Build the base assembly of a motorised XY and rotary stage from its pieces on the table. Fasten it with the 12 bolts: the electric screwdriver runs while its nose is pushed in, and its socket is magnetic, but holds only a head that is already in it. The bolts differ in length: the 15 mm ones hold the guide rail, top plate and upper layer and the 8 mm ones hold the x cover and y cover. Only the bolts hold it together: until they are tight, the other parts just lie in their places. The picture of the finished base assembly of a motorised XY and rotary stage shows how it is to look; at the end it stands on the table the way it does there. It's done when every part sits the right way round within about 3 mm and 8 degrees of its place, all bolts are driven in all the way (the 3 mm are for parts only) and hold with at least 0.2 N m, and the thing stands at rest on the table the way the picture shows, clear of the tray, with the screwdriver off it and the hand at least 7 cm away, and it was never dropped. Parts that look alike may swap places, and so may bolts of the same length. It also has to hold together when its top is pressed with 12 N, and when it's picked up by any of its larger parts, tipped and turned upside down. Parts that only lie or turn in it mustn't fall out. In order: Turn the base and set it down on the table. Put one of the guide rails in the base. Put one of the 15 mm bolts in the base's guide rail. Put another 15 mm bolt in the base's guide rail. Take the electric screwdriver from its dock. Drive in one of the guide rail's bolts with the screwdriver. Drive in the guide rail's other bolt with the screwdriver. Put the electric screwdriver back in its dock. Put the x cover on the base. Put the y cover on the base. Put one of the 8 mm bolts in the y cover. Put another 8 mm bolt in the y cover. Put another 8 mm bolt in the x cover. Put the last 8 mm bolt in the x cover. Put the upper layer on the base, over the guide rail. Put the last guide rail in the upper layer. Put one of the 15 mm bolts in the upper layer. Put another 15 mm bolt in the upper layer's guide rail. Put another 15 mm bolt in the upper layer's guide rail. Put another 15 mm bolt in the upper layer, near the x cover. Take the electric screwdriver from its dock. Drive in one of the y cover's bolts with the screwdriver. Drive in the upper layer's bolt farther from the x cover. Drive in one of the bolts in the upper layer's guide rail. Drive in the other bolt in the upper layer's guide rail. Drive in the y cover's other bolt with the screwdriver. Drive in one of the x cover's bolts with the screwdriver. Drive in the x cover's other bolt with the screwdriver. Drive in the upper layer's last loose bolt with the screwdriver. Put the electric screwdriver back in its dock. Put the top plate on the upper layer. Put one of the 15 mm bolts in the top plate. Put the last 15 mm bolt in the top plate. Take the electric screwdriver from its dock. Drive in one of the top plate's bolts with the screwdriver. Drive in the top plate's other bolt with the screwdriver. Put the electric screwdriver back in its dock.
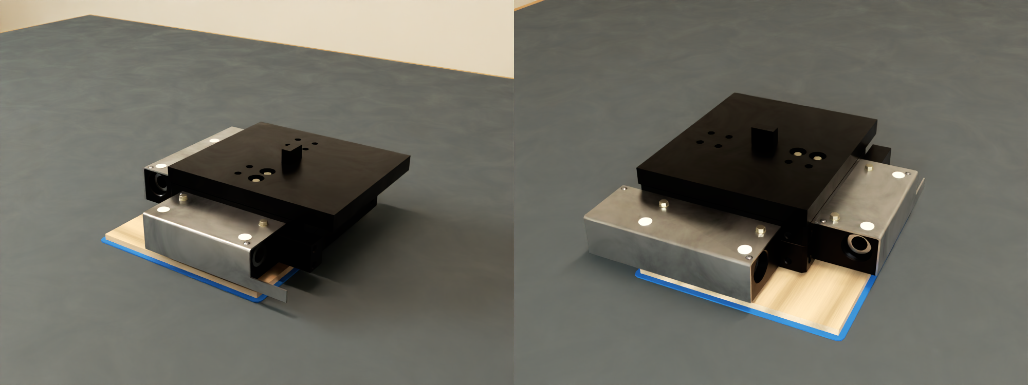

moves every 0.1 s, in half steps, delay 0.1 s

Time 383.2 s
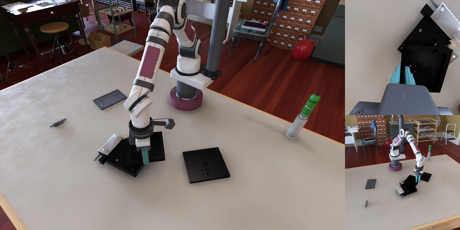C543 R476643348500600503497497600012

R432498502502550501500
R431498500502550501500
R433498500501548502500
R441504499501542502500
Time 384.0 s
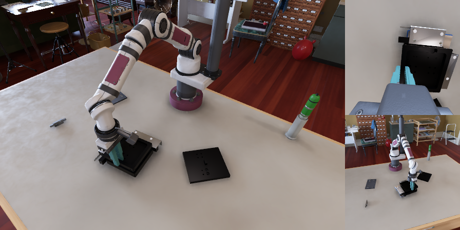C543 R456648349502600503546497589012

hold
hold
R500496500502500499500
R500498500
hold
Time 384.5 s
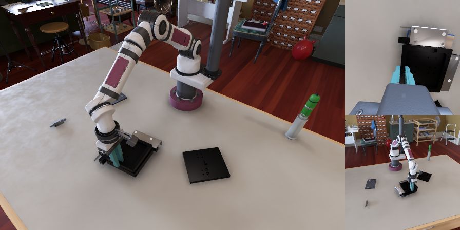C543 R456648349502600503546497589012

hold
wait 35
R501502504
R504506505
R504506505
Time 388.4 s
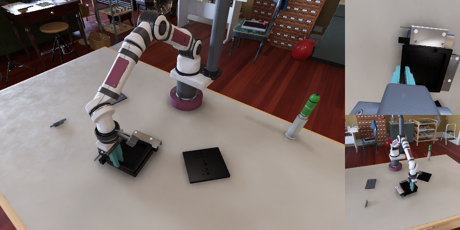C543 R456649349502600503546497589012

R501506504
R499506502
R497504505500500500500
R498502507
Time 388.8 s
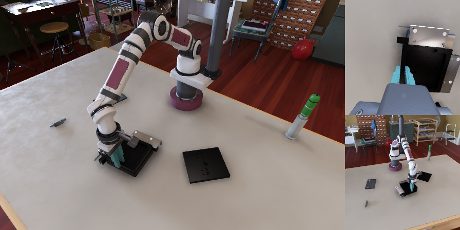C543 R456651350502600502546497589012

R499502504
R499504502
R498506501
R500508500
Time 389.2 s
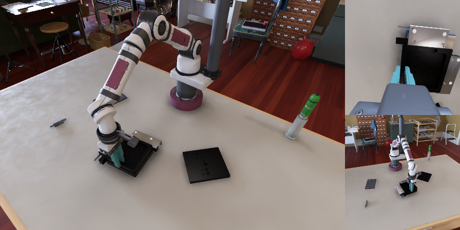C543 R456652350502600502546497589012

R500506500
R500506500
hold
R500502500
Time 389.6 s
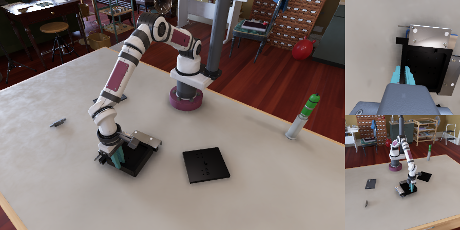C543 R456653350502600502546497589012

hold
hold
hold
hold
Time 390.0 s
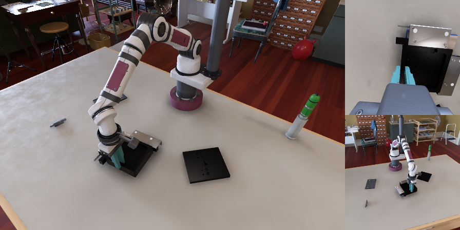C543 R456653350502600503546497589012

hold
hold
hold
hold
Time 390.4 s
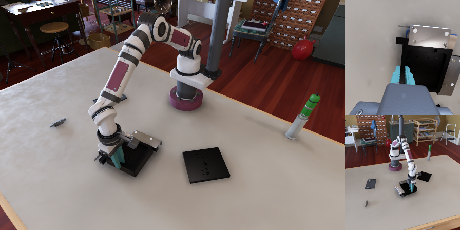C543 R456653350502600503546497589012

hold
hold
hold
hold
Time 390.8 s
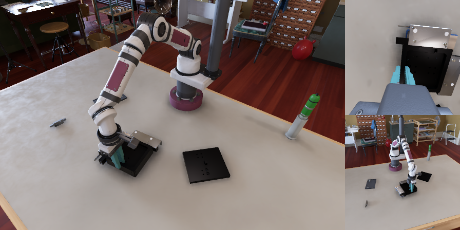C543 R456653350502600503546497589012

hold
hold
hold
hold
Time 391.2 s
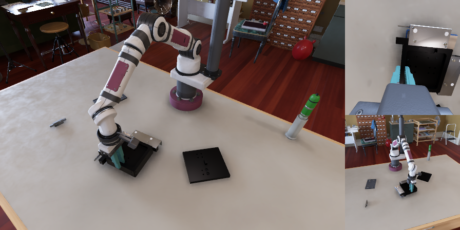C543 R456653350502600503546497589012

hold
hold
hold
hold
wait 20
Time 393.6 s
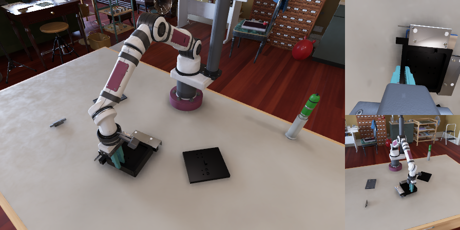C543 R456653350502600503546497589012

R499502498498500501515
R499502498498500501509
hold
hold
hold
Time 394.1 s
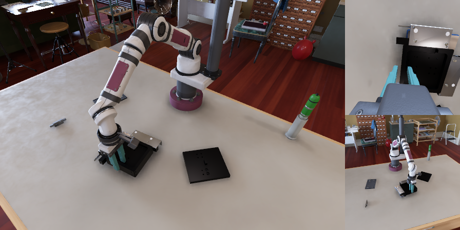C543 R456653350501600502546498589021

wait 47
R500498500
R500484500
R496466501501500502534
R477464515504502505500
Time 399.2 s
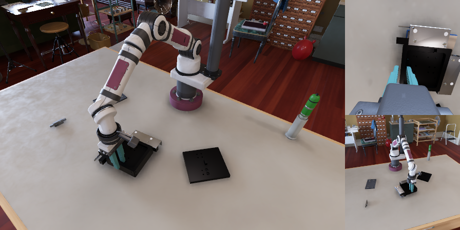C543 R456650350501600502546498589021

R454474533509504510500
R427490549515506514500
R408502562516508518500
R403508567517510520500
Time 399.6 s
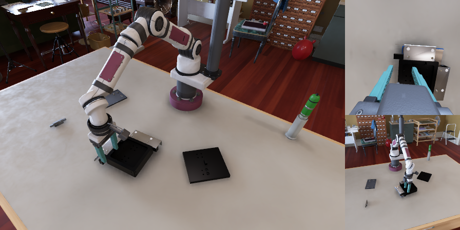C543 R442647360492599510550495587055

R402510570519510521500
R402510568520510523500
R401508566518510524500
R402506568518510524500
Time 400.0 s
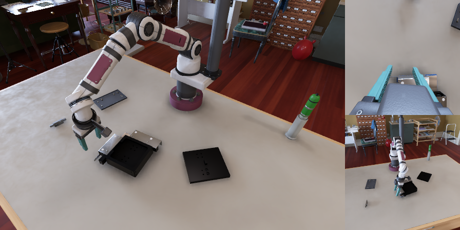C543 R421648374479595524557492582055

R401508572518508524500
R400510570516508524500
R399510567516510526500
R399510567516510526500
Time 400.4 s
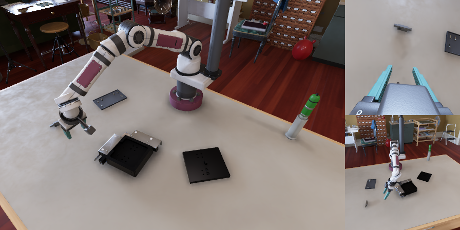C543 R400650389467587537564492576055

R401510566515508527500
R405512567513508528500
R412512561513506528500
R431508546509504522500
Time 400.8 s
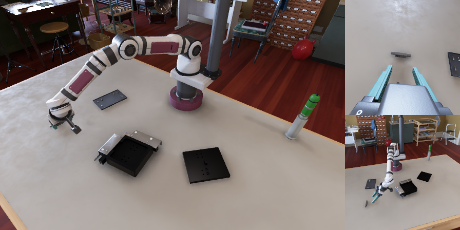C543 R381653403455576547570497571055

R453506531507502515500
R476502516503502510500
R491502505502500506500
hold
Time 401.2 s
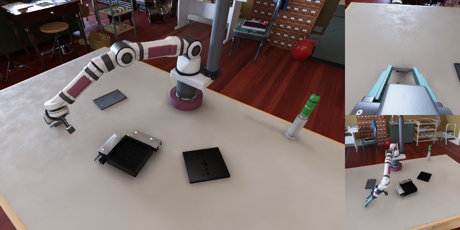C543 R374653408451571550571500570055

hold
hold
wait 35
R501508498
R501518498
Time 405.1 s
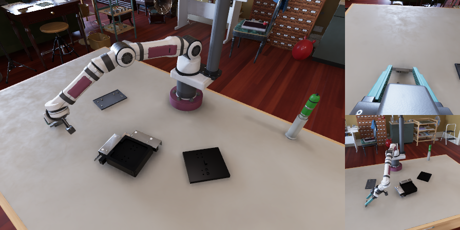C543 R374654407450571550571500570055

R502522499
R500520500
R500516500
R500514500
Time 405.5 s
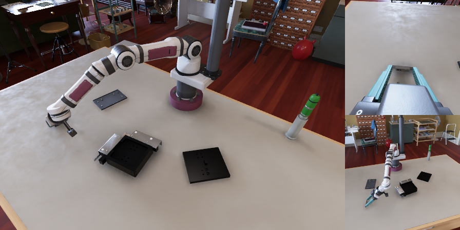C543 R375658407450571550571500570055

R500510500
hold
hold
R500500500500500500460
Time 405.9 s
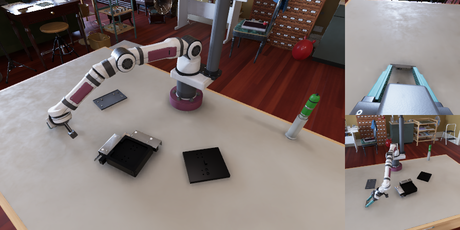C543 R375659407450571550571500570055

R500500500500500500460
R500500500500500500460
hold
R500500500500500500461
hold
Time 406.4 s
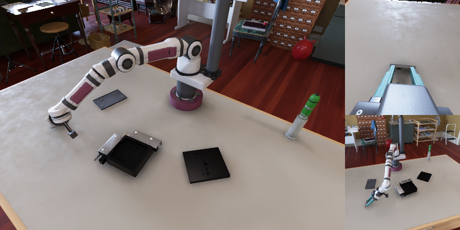C543 R375659407450571550571500570039

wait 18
R500498500
R500486500
R502468499
R509446495505494494500
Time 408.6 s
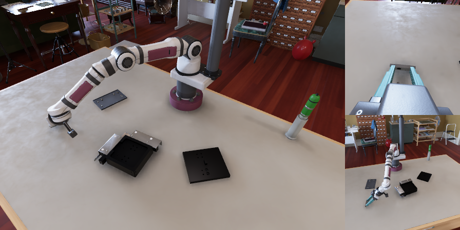C543 R375656407450571550571500570039

R520430490511486488500
R535442483521474479500
R545468478529464470500
R551486476532458467500
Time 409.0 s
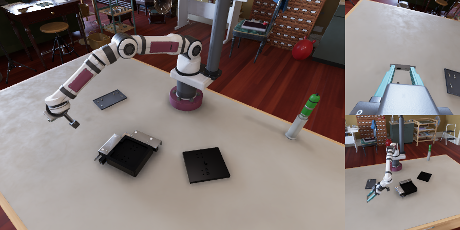C543 R381645404451571550555481581039

R553494475531456465500
R555498475531456465500
R553500475530456468500
R553500473530456468500
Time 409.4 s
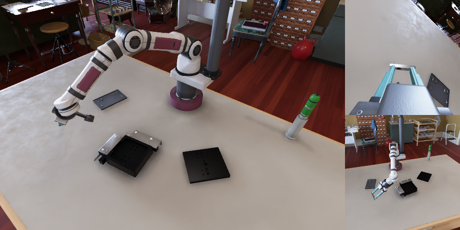C543 R393644398451571550514450586039

R553498473532454467500
R553498473532454467500
R553498473530454470500
R551496476530454470500
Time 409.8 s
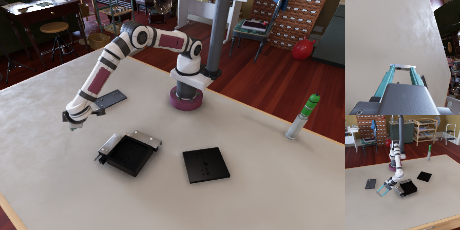C543 R403643392450571549478435573039

R549496477530454470500
R551498476530454470500
R553498475531454472500
R553498475531452472500
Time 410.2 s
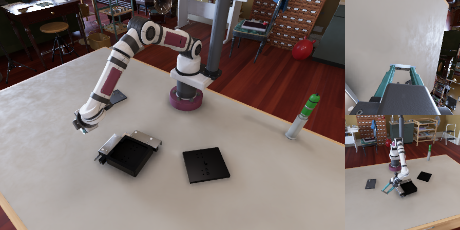C543 R414643387448571548443430543039

R551498476532452474500
R551498476532452474500
R553496473530452474500
R553496473530454476500
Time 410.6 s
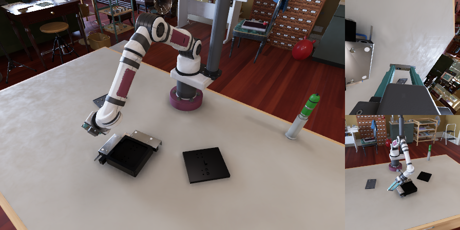C543 R425642381445571544421438502039

R551498474532454475500
R551498474532452475500
R553498473531450478500
R553498473531450478500
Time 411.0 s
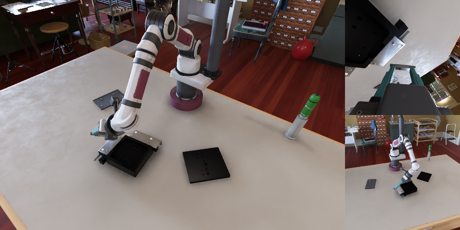C543 R436642375442570541420456460039

R553500473533452477500
R551500474531452480500
R551500476532452482500
R549500477530454482500
